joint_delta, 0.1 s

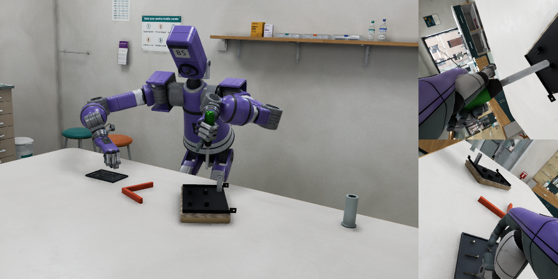R joints 102 54 -72 92 99 -51 -33, 579 -167 794, 5 9 -99, 48 87 11, 4, tips 17 33 107, 18 61 108, 6 43 74, -10 40 66. L joints 115 50 -70 98 21 -72 -13, 702 320 999, 49 79 -35, -83 56 9, 0, tips 63 -96 79, 21 -31 73, 5 -28 61, -11 -25 58. Torso joints 294. Base. Camera 2004 725 1324, -92 -31 -23, -33 94 4

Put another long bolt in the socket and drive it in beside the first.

R499486506475526471444501t500500500i500500500m500500500r500500500 L501500501499503500499500t501501501i500500494m500497497r499496495
